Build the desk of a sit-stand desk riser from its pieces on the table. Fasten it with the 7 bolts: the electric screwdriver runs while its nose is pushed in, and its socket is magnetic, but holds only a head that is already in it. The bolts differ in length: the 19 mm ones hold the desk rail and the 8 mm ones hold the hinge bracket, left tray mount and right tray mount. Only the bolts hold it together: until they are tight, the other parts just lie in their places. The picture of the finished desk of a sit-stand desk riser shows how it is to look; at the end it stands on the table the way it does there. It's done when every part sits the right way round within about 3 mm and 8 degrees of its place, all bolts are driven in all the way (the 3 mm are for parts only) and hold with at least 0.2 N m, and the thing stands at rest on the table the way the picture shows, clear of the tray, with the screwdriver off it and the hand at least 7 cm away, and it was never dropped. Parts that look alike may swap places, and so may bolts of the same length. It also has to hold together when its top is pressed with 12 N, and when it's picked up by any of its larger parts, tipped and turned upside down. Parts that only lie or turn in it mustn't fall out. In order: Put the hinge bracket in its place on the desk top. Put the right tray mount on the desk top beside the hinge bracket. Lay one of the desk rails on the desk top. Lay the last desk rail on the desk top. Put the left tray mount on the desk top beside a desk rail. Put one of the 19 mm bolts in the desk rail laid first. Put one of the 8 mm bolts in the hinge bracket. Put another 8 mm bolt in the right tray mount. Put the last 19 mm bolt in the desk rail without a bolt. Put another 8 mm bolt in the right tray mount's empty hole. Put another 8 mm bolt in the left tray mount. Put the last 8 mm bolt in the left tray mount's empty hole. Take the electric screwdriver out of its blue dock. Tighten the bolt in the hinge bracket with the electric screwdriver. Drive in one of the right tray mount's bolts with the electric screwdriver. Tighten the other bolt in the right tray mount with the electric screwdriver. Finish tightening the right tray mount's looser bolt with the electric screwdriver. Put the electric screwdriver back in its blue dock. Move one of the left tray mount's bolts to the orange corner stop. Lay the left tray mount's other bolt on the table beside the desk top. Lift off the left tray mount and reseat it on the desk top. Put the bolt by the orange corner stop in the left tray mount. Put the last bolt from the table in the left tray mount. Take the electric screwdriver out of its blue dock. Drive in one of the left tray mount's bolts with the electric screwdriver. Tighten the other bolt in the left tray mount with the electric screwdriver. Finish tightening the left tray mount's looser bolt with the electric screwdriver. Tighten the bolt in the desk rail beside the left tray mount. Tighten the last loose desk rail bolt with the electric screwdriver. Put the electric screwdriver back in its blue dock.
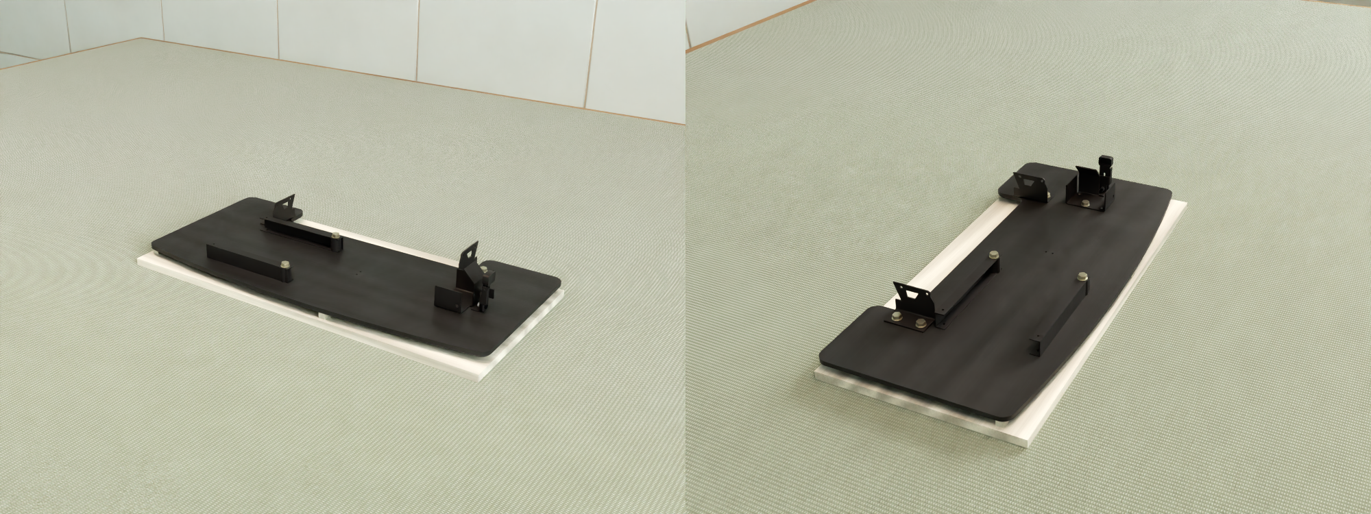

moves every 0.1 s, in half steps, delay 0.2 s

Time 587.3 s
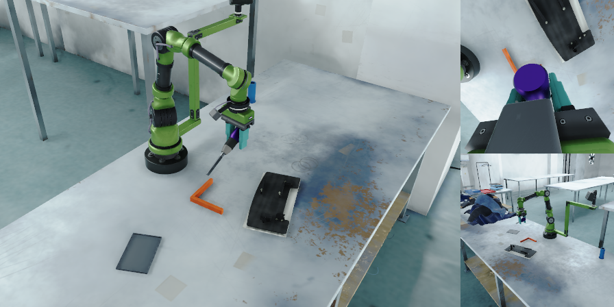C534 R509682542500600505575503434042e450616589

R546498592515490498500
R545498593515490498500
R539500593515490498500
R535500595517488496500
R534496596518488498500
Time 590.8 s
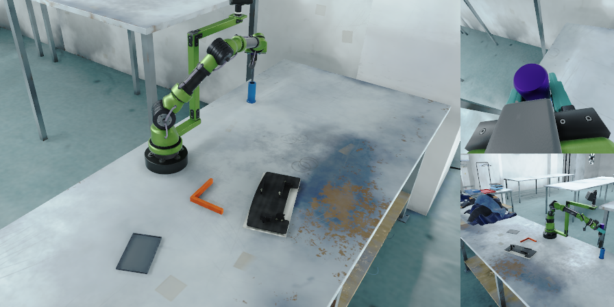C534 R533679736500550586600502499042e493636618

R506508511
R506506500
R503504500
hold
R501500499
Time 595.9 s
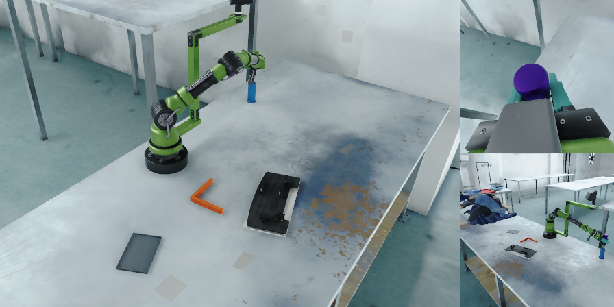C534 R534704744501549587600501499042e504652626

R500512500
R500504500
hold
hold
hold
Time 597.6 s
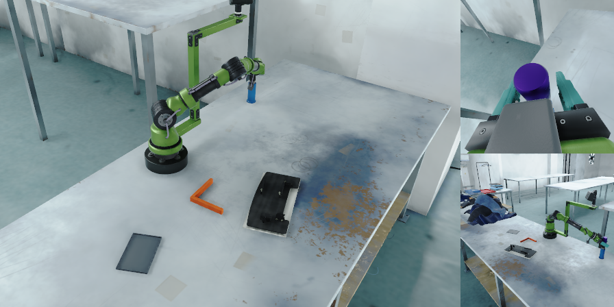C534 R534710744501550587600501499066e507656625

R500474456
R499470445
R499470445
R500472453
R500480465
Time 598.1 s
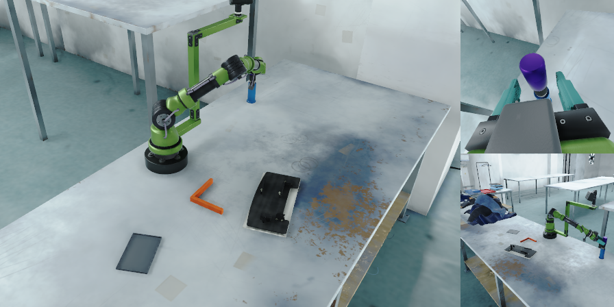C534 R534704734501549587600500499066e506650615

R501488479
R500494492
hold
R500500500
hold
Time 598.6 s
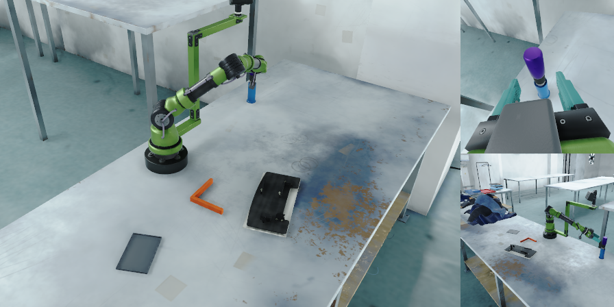C534 R534699725501550587600500499066e504646608

Re510512493
hold
hold
hold
hold
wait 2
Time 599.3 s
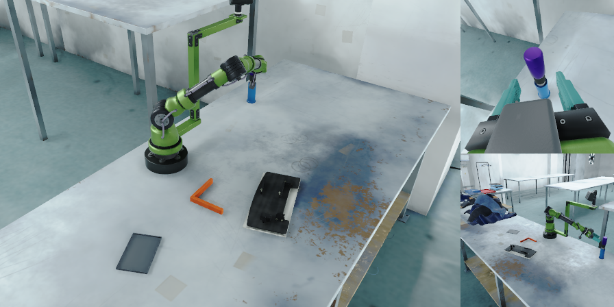C534 R534699725501550587600501499066e505648607

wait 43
R500500497500500500474
R502500491
R503502481
R504504463500502503500
R509506440499504507500
R514506423496504510500
R516506412494508516500
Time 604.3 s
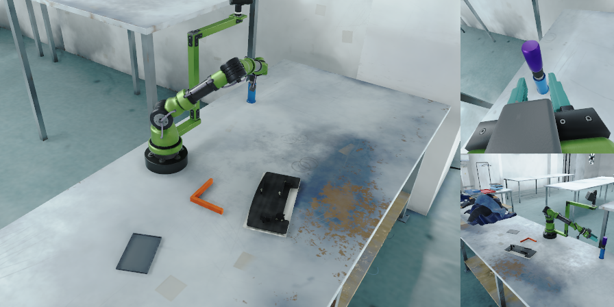C534 R535700719501550587600502498040e505647602

R516506406494512524500
R515508405491518533500
R514508402489522539500
R516508397485526543500
R517510396484530547500
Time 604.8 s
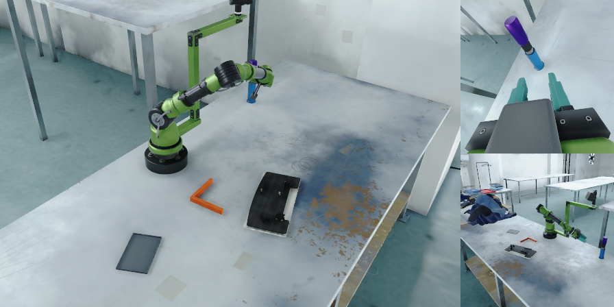C534 R539702694500555583596523485040e500644586

R517510399484534550500
R519510400482536552500
R519508400481538550500
R520510402479540549500
R520512402481542547500
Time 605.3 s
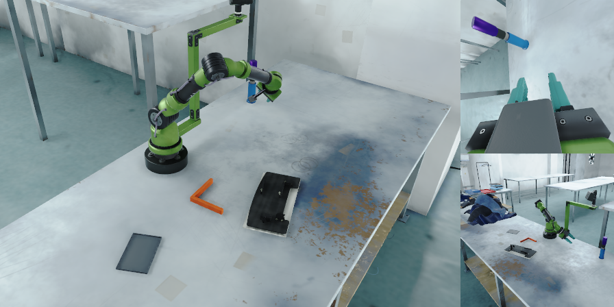C534 R543704665497566575567557453040e489635580

R519512400481544545500
R517510399479544543500
R516508400479544543500
R517508402479546540500
R517508402479548538500
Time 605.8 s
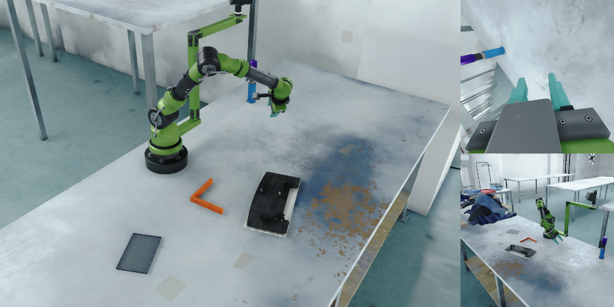C534 R548707638494577563513564424040e484631581

R516508403479548538500
R516508403477548536500
R516510400477550533500
R517510402479552532500
R516508403479552529500
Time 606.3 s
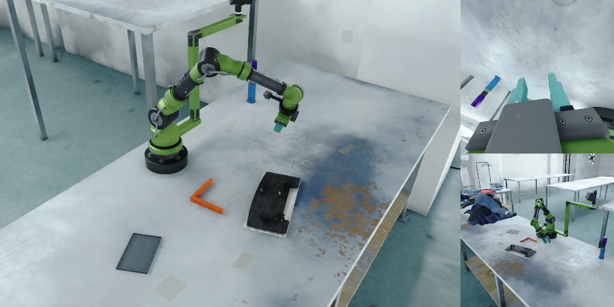C534 R553709607491587549451539422040e485632581

R516508406478548526500
R516512406481544523500
R517522407482540519500
R518534410484534515500
R515550419488526510500
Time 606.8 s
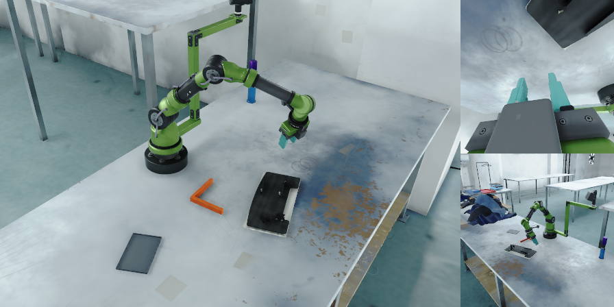C534 R557712583488592538417512446040e490636579

R510566433492520509500
R507580452493512505500
R505578472496506502500
R502552489
R501524499
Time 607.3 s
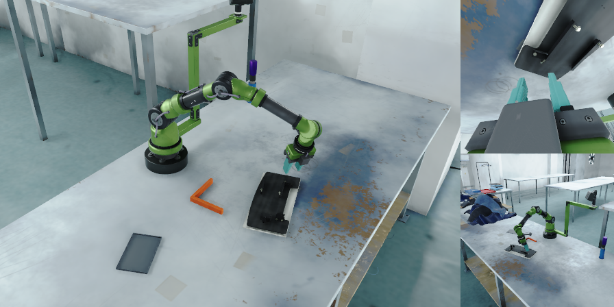C534 R560729565487594532407500463040e498648572

R500512500
R500508500
R500502500500502500500
hold
R500500500500500500500
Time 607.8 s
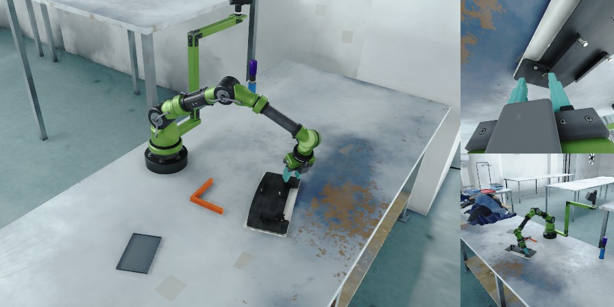C534 R560735564487594532407500464040e500651571

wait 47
R500500500500500500484
R500502500501504501500
R501504501503510500500
R501506501506518500500
R501508499507522501500
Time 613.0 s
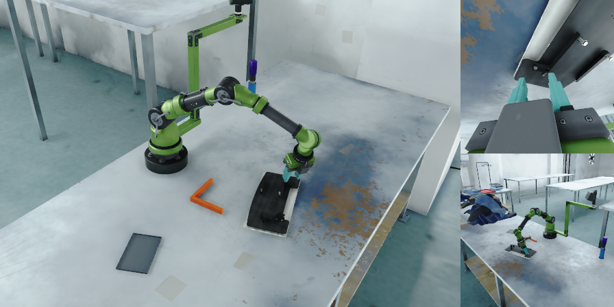C534 R560735564488594533406500466040e500652571

R501508499507522501500
R501508499507522501500
R503506500507516501500
R501504499504508501500
hold
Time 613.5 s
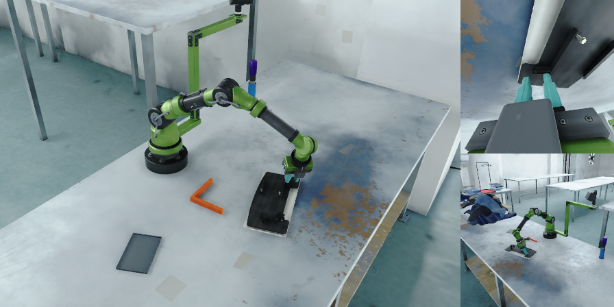C534 R560737564494591541401500485024e499652569

hold
hold
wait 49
R500500500500502500497
R500500500500502500508
hold
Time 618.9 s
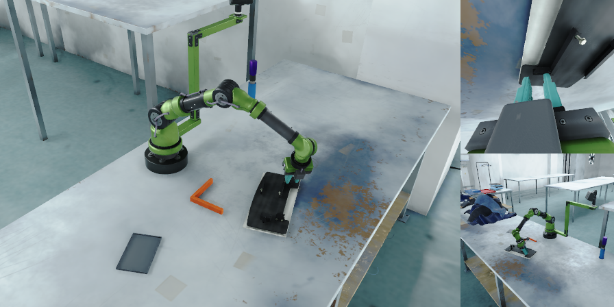C534 R561738564495591542401500488024e499653568

hold
R500500500500500500497
hold
hold
R500500500500500500508
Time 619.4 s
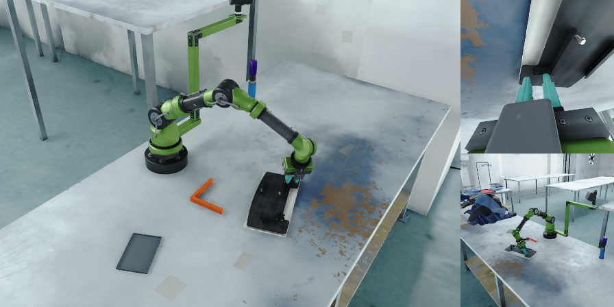C534 R561738564495591542401500488022e499652568

R500500500500500500497
hold
hold
hold
R500500500500500500497
hold
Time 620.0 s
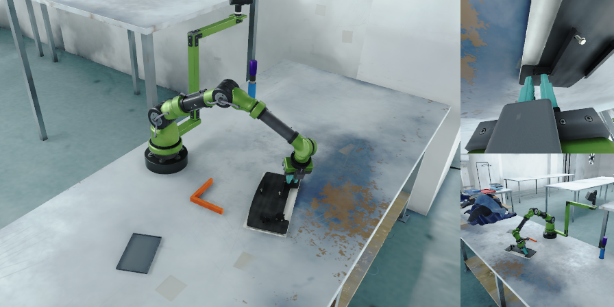C534 R561738564495591542401500488015e499652568

hold
R500502500
R500508500
R500512500
R500510500
R500508500
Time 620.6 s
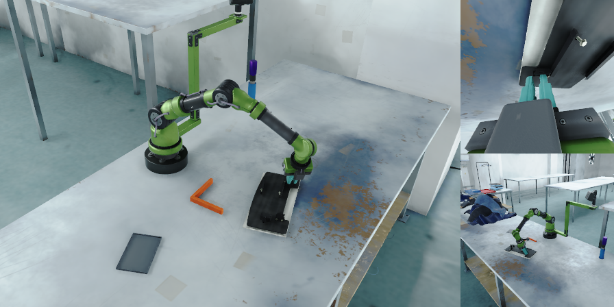C534 R561739564495591542401500488012e499653568

R500504500500500500497
hold
R500500500
R500500500500500500497
hold
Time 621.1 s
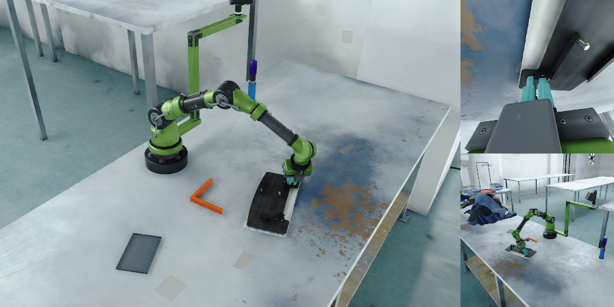C534 R561740564495591542401500488008e499654567

hold
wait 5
Re511496521
hold
hold
hold
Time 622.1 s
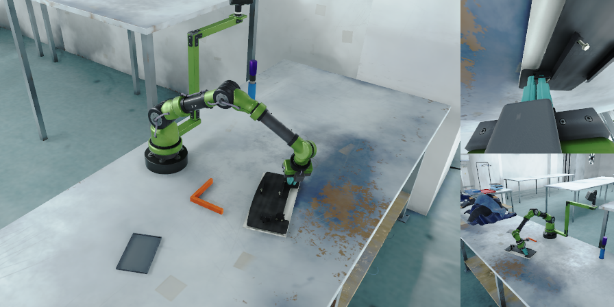C534 R561740564495591542401500488006e500653569

hold
hold
hold
hold
hold
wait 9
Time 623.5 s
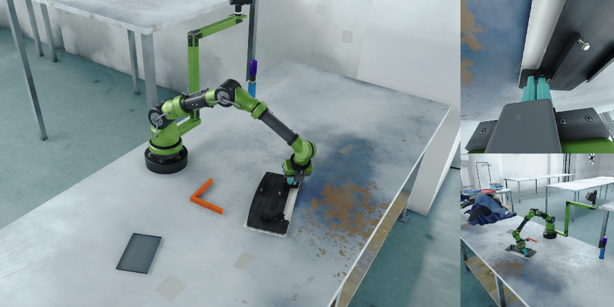C534 R561740564495591542401500488006e500653570

hold
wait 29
R500498500
hold
R501498499
R500498497
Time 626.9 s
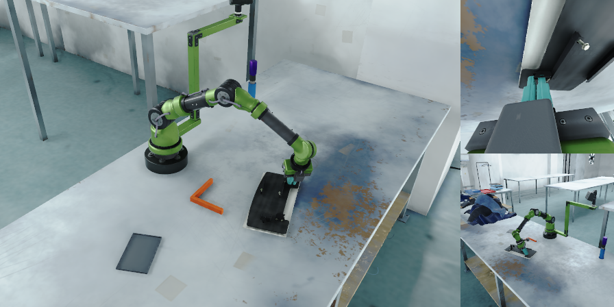C534 R561740564495591542401500488006e500653570

R500498497
hold
R500498500
R499498499
R500496497
